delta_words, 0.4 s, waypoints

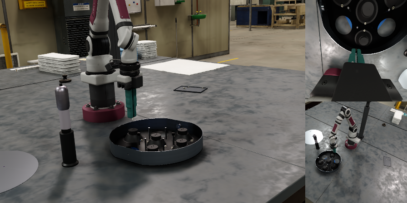R -85 348 1111, -2 100 8, -63 5 -78, 5. Camera 435, -1 27 96, 100 5 0

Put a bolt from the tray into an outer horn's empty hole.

R left 23 down 31 near 14 tipnear 3 ccw 3 tipleft 1 close 1
